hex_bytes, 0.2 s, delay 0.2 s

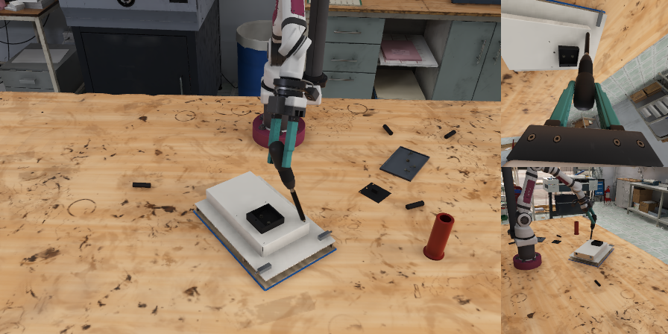R 64 584 815, -12 87 -48, 62 -31 -72, 36. Camera 815, 0 60 80, 100 0 0

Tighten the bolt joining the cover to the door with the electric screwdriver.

7ED7FC7F0800800800FD9
